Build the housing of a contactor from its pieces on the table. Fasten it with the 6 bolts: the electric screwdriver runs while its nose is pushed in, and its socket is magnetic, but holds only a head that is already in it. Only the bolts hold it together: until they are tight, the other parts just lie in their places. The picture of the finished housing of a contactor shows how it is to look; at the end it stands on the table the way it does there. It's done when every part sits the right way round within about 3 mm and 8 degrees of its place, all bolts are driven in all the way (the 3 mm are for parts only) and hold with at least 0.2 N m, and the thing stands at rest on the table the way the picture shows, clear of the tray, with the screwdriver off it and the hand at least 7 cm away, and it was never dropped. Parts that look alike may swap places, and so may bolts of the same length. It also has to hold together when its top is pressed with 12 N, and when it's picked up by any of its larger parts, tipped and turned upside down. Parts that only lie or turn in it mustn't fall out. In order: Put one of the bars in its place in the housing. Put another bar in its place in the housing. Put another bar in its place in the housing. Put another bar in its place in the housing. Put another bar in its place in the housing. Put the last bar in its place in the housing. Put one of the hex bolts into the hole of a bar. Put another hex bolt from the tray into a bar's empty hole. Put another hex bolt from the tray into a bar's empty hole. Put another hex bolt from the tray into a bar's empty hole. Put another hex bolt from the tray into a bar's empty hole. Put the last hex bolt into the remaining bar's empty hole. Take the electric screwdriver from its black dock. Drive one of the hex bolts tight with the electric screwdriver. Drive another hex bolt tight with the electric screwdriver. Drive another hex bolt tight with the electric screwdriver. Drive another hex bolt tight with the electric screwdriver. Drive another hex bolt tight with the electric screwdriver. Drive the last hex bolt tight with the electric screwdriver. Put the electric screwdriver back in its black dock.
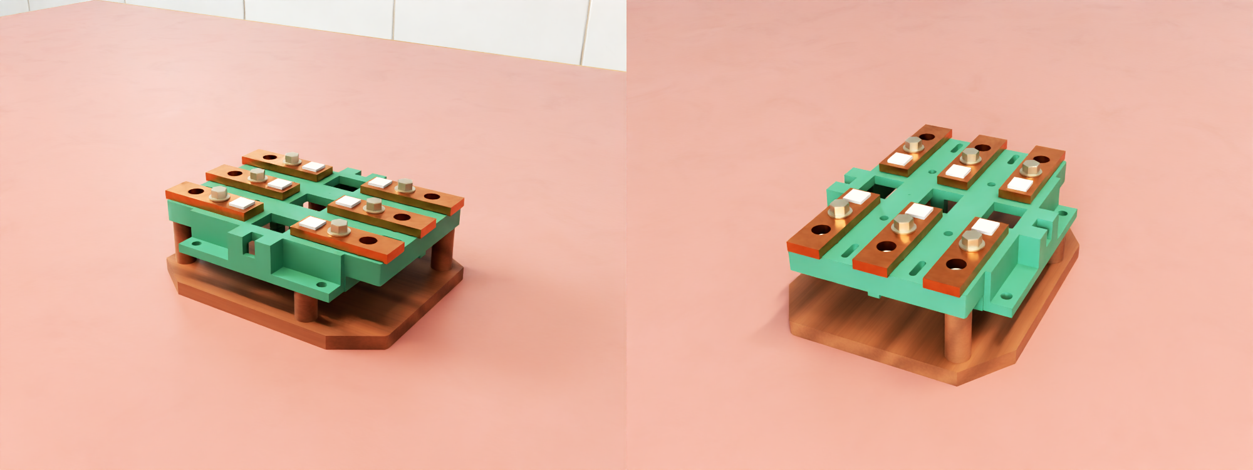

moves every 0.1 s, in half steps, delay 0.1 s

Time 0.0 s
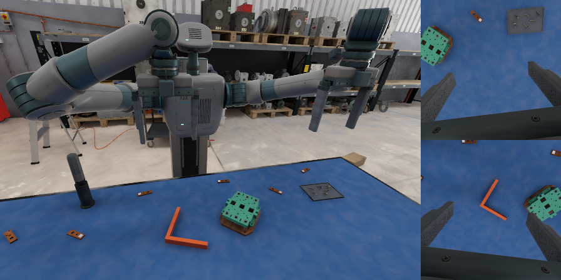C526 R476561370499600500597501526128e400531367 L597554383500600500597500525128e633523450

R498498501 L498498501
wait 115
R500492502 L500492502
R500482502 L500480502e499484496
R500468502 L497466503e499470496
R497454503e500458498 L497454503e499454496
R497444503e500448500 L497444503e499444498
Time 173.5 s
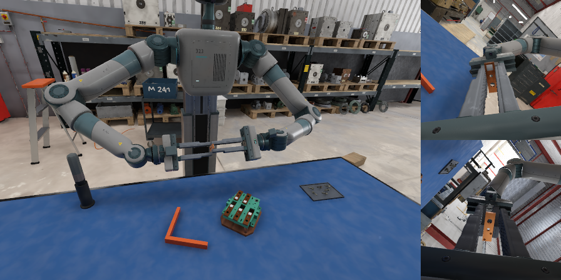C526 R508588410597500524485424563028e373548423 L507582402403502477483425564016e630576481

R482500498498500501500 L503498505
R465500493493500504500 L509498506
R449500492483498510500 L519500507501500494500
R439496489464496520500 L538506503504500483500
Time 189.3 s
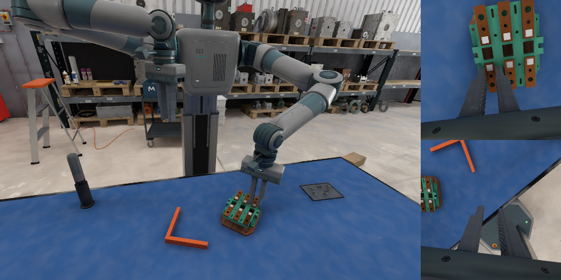C526 R470557400501600500418501557024e385481406 L548627378499600500413499550016e610529430

L505498503
L504498507
L501500506
L499500504
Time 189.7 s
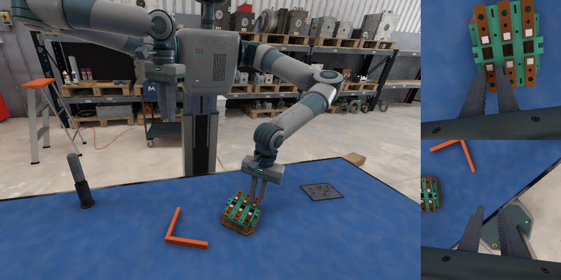C526 R470557400501600500418501557024e385481406 L548627378498600500413499550016e610529430

hold
L500500500
L502502500
L501504502
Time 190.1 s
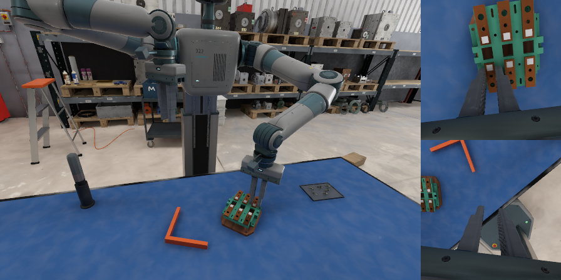C526 R470557400501600500418501557024e385481406 L548627378499600500413499550016e610529430

L501506502
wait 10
L501502504
L501498504
hold
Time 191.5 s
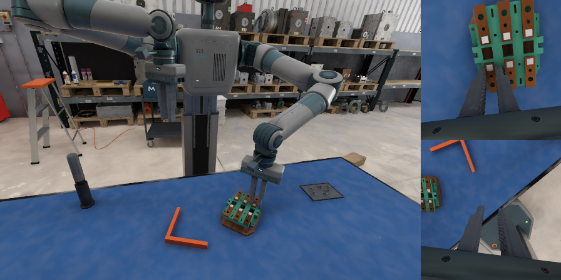C526 R470557400501600500418501557024e385481406 L548627378499600500413499550016e610529430

L503498503
hold
L505498503
L503498505
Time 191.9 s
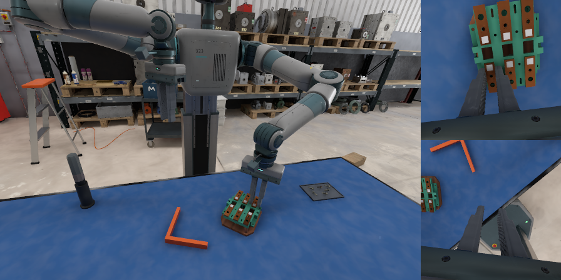C526 R470557400501600500418501557024e385481406 L548627378499600500413499550016e610529430

L501498506
L499498504
L498498501
L500498500
hold
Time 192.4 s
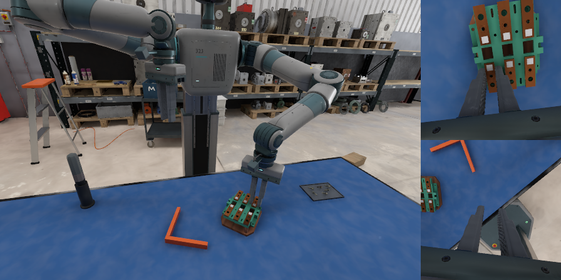C526 R470557400501600500418501557024e385481406 L548627379499600500413499550016e610529430

L502498500
L503500503
L503502503
L501504502
hold
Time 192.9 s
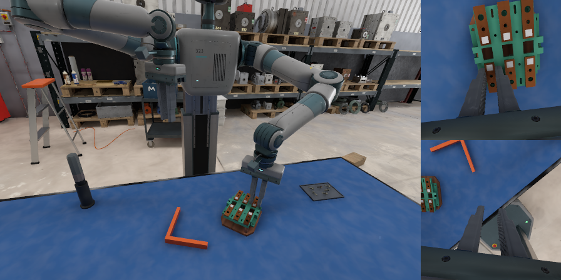C526 R470557400501600500418501557024e385481406 L548627378499600500413499550016e610529430

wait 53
L501502504
hold
hold
L501502504500500500515
L501502504500500500506
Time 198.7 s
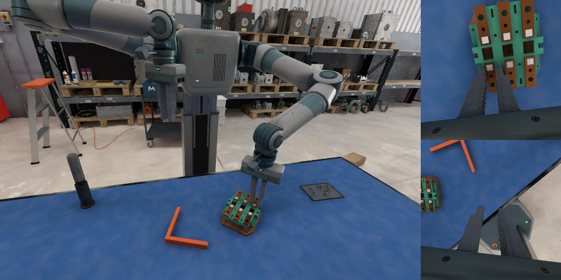C526 R470557400501600500418501557024e385481406 L548627378499600500413499550016e610529430

hold
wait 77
L500500502
L501494502
L503484503
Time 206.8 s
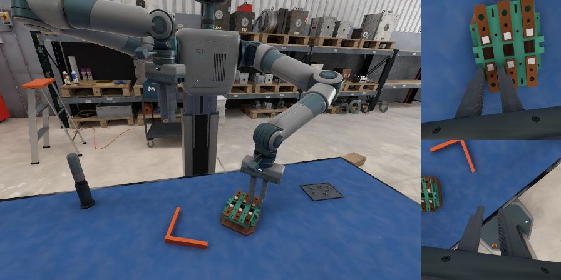C526 R470557400501600500418501557024e385481406 L548627378499600500413499550022e610529430

L511464507500498500500
L526446512
L552440523500496500500
L580446534500496500529
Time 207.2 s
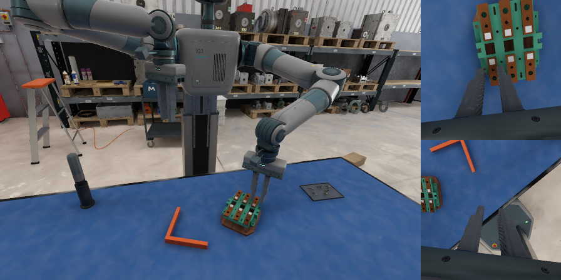C526 R470557400501600500418501557024e385481406 L550622379499600500413499549022e612527431

L607464543500494500500e588468554
L622480548500494500540
L631496553500492500500
L633502553502494500522
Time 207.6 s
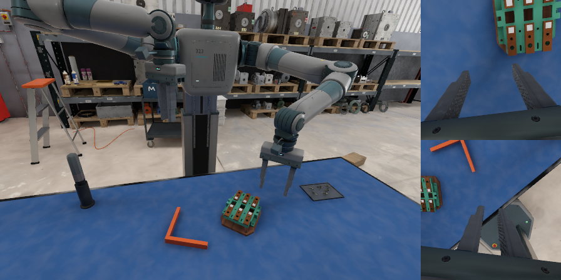C526 R470557400501600500418501557024e385481406 L567616386499600499411500546074e625521439

L635508554502494500500
L635514554502494500521e580494587
L635518554500492500500
L633520555500492500510
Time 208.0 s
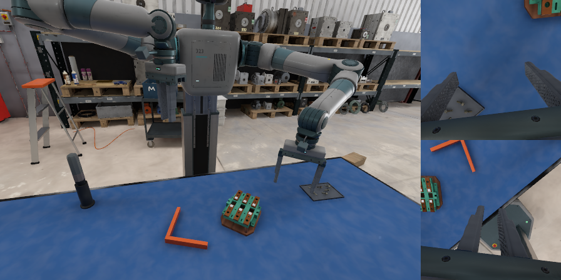C526 R470557400501600500418501557024e385481406 L588618394499600500410499543117e640520453

L631522555
L629520554500494500500
L623516551500494500500
L614512548500494500500e540494572
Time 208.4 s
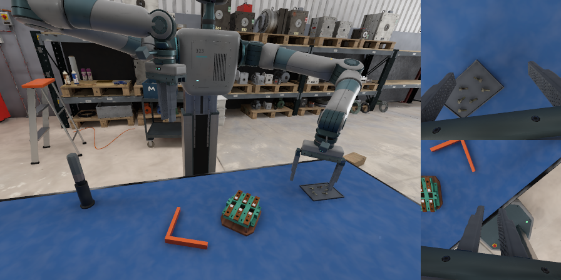C526 R470557400501600500418501557024e385481406 L610621402499600500408499540127e651520468

Re504496499 L593506539
L573504530500496498500
L549502520
L530502513
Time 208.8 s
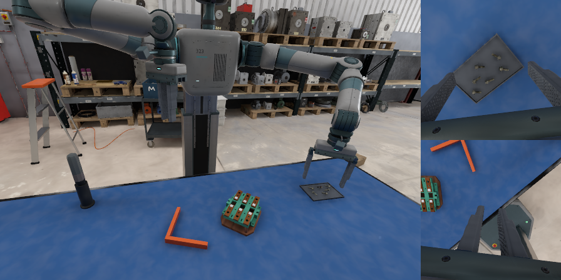C526 R470557400501600500418501557024e385480406 L625623408498600500407499538127e657518479

L515500508
hold
hold
hold
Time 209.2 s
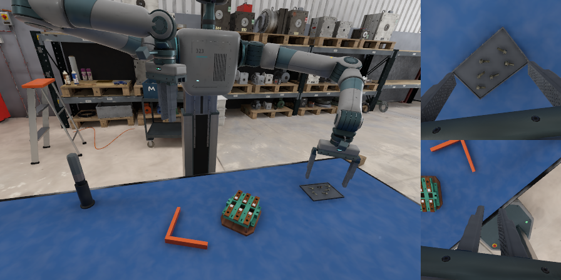C526 R470557400501600500418501557024e386480406 L628623409499600500407499537127e658518481

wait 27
L500498500500492500500
L502500500500484500486
L505502497500466500500
L506504493498448500475
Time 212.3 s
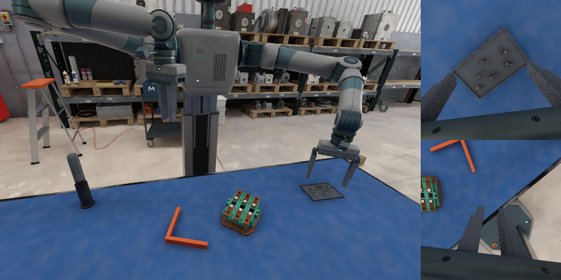C526 R470557400501600500418501557024e386480406 L628623409499600500406499534113e658518481

L509506490498430500500
L511508490500420500474
L513508491500414500500
L513508489500412500483
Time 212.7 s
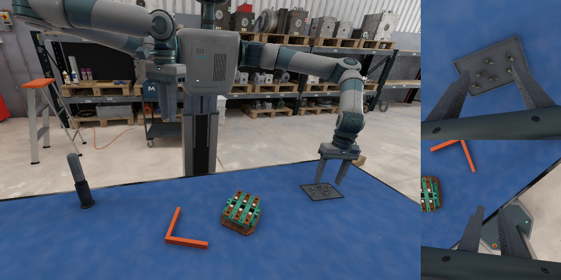C526 R470557400501600500418501557024e386480406 L630625407499600499400499501061e657520480

L513508489500410500500
L511510488500410500496e493510486
L509512490499414498500
L508516492499420498500
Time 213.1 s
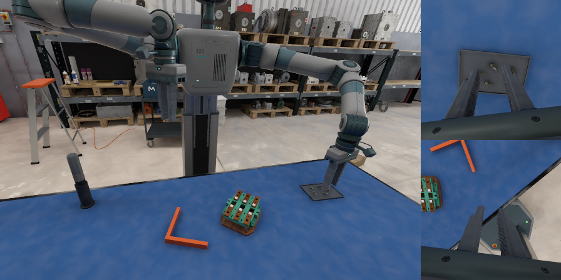C526 R470557400501600500418501557024e386480406 L632626405499600499412499452040e657522480

L505520495500434498500
L502524499500452500500
L500522502500470500500
L500518502
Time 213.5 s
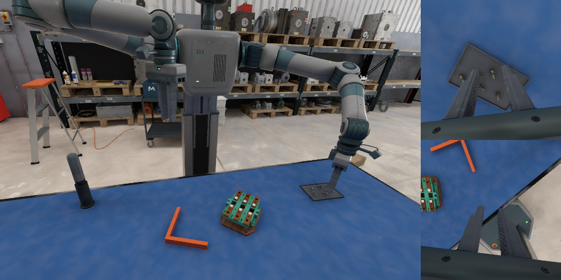C526 R470557400501600500418501557024e386480406 L633630404500600499437499422040e656524478

L500510502
hold
L498502501
hold
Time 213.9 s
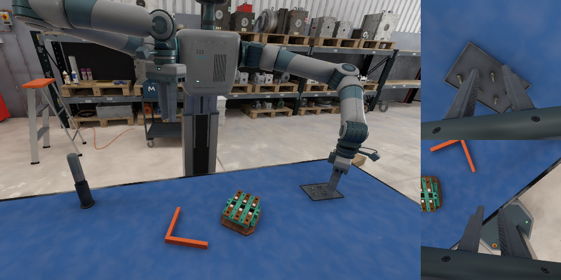C526 R470557400501600500418501557024e386480406 L634632404500600499442499418040e655525478

hold
hold
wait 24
L500498502500500500488
L500500502
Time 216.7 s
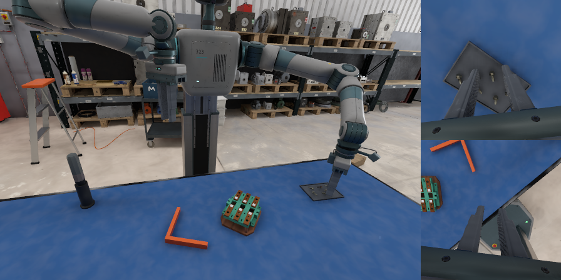C526 R470557400501600500418501557024e386480406 L633633404500600499442499418040e655526478

L500502500500502500478
L498504500
L498506500
L500506502
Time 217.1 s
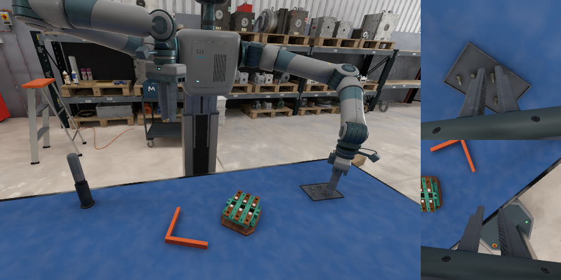C526 R470557400501600500418501557024e386480406 L633633404500600499442499419016e655526477

L500508502
L500508502
L500510502
L500510500
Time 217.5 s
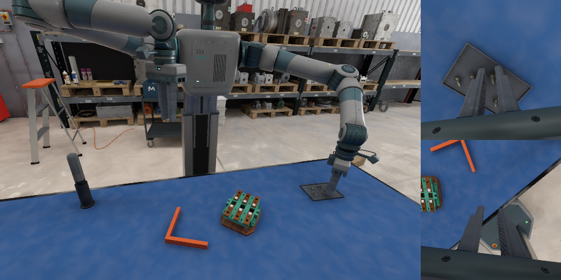C526 R470557400501600500418501557024e386480406 L633635404500600499442499419016e655527477

L500512500
L498512501
L498512501
L500498502
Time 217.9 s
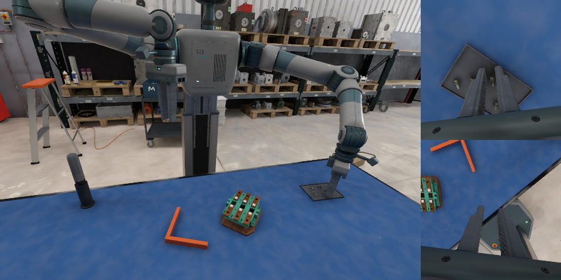C526 R470557400501600500418501557024e386480406 L634637404500600499442499419016e654528477

hold
L498498501
hold
hold
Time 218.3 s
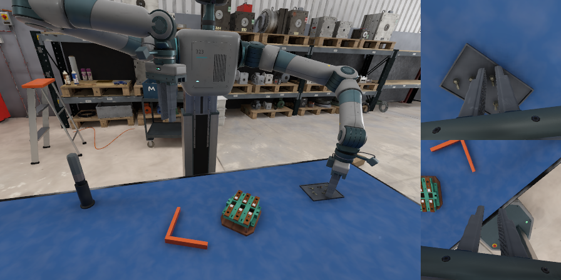C526 R470557400501600500418501557024e386480406 L634637404500600499442499419016e654528477

hold
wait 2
L500498502500500500484
hold
L500498502
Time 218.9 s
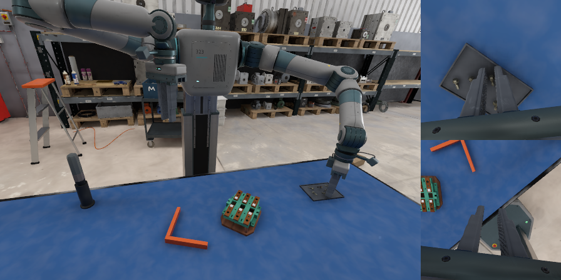C526 R470557400501600500418501557024e386480406 L633637404500600499442499419011e654528477

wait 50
L498494501
L498488501
L494472499496504501500
L487452495489508502500
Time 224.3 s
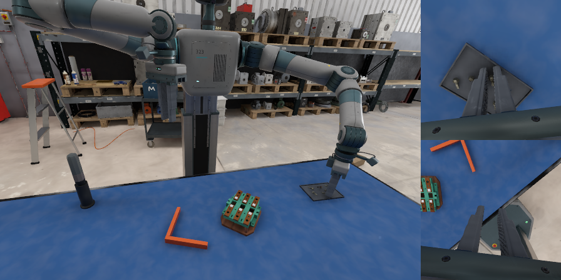C526 R470557400501600500418501557024e386480406 L633636404500600499442499419011e654528477

L467434484481518503500
L443424472469528507500
L413424458461536507500
L390430446453542505500
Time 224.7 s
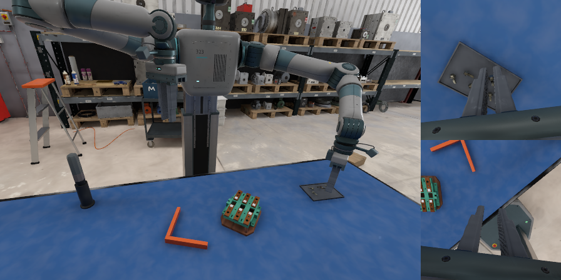C526 R470557400501600500418501557024e386480406 L629628402498600490435491424011e657524481

L373438440448544504500e503500505
L363448438446544501500
L360456439445544499500
L360460441443542496500
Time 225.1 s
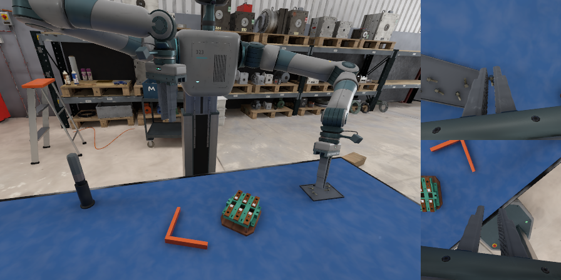C526 R470557400501600500418501557024e385481406 L611618392491593466420473446011e658523483

L361464443442542492500e479550478
L363468444441540490500
L380474450447532489500
L410482464459524492500e474556479
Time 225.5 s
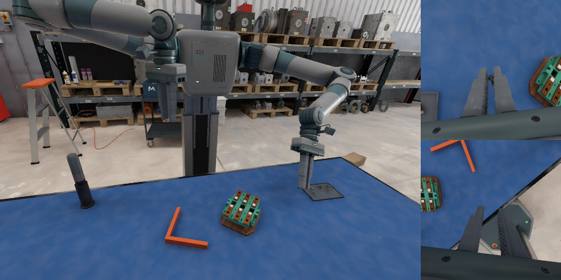C526 R470557400501600500418501557024e386480406 L588612382484579442409464477011e655531480

L436486474471516493500
L451490480477512494500
L457492483481510495500e479548493
L455492483481510495500e473578510
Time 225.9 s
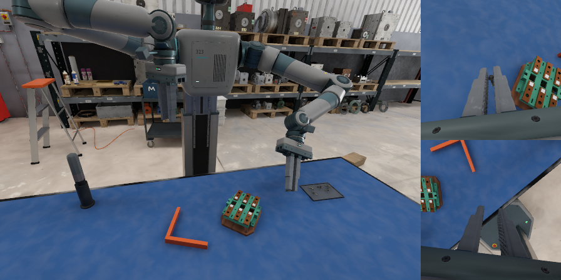C526 R470557400501600500418501557024e386480406 L576609377480567429406466495011e652539477

L455492483481510493500e463614532
L455492483481508493500e447646549
L461494484481508493500e431662561
L465496485479506493500e414668567
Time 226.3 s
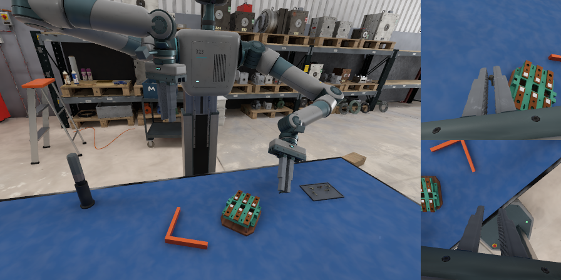C526 R470557400501600500418501557024e385480406 L568608374477561424405469504011e647554480

L465496483479506493500e397666569
L467496484479504493500e379660567
L467496484481504493500e368646560
L465498485479504493500e352636557
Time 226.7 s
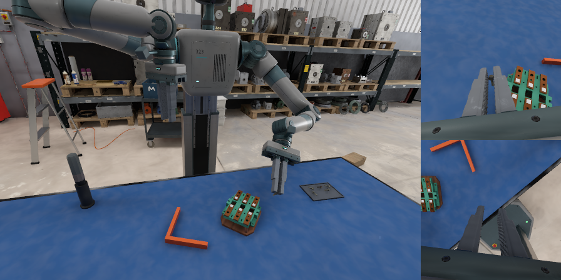C526 R470557400501600500418501557024e385480406 L561607370475553419404473511011e632579491

L455500483478506490500e319636559
L447502481472508489500e292626558
L441504481470508487500e290604552
L437510478468506486500e312576543
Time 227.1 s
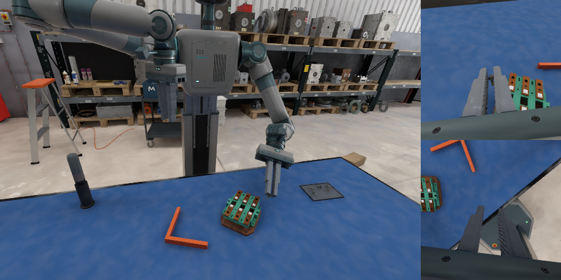C526 R470557400501600500418501557024e386480406 L554607367474545414404479518011e606601500

L430518475463506483500e337552534
L429530472459508482500e372534526
L441538479465508485500e410520521
L462540487474504489500
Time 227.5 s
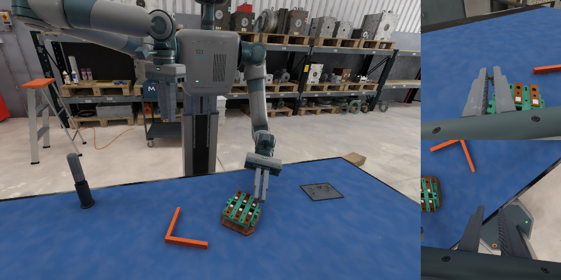C526 R470557400501600500418501557024e386480406 L544610363473530408404492525011e579611506

L481532495485502494500e469504509
L492524500
L498512501
hold
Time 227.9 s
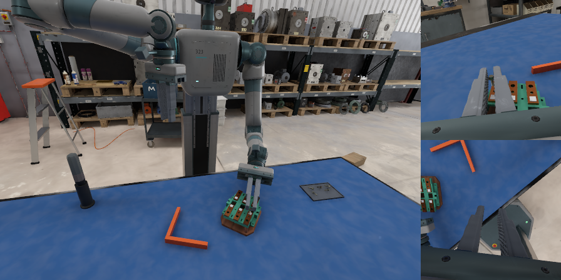C526 R470557400501600500418501557024e386480406 L539616362473521406404499527011e572613509

hold
hold
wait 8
L501506502498500500500
L500514502
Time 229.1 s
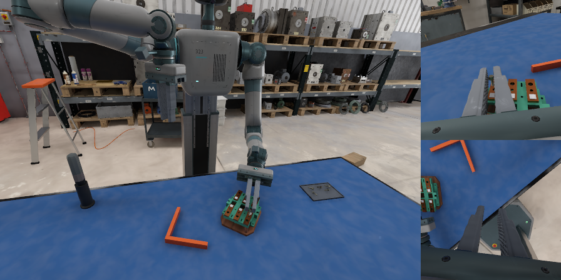C526 R470557400501600500418501557024e386480406 L539617361473521406404500528011e572613509

L500518502
L501516502
L501512502
L502510500
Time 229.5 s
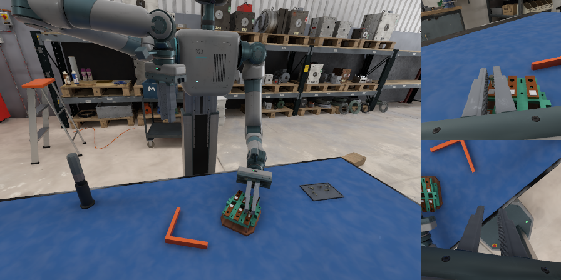C526 R470557400501600500418501557024e386480406 L539619361473520406404500528011e572613509

L502506500
L503504503
L503504505
L501506506
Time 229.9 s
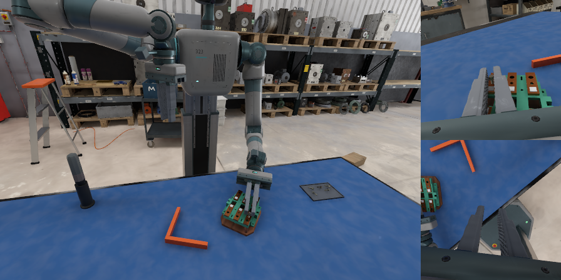C526 R470557400501600500418501557024e386480406 L539621361473520406404500528011e572613509

L499506506
L497508503
L500508502
L502508500
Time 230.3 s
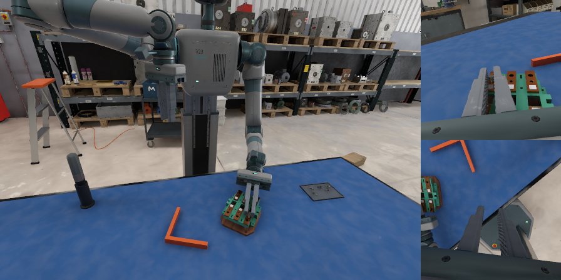C526 R470557400501600500418501557024e386480406 L539621362473519406404500528011e572613510

hold
L503506503502500500500
hold
L501506504
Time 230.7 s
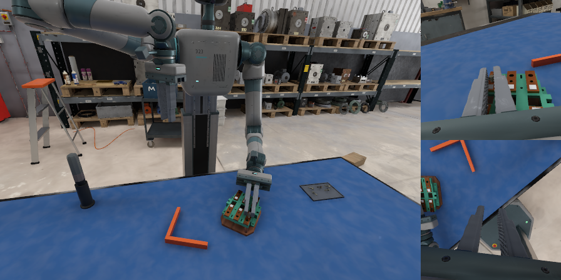C526 R470557400501600500418501557024e386480406 L539621362473519406404500528011e573613509

hold
hold
L501506502
hold
